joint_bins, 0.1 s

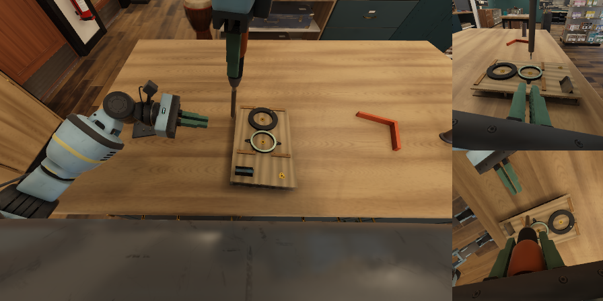R joints 141 12 -84 82 -72 102 -2, 500 -14 299, 0 1 -100, 97 -26 0, 37. L joints 68 39 -41 101 115 -57 105, 506 69 123, 1 -97 -24, -98 4 -20, 8. Torso joints 347. Base. Camera 202 1 472, 51 1 -86, 1 -100 0

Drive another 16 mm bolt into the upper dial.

125 132 127 128 125 127 123 1 139 130 123 123 115 117 118 21 128 128 128 128
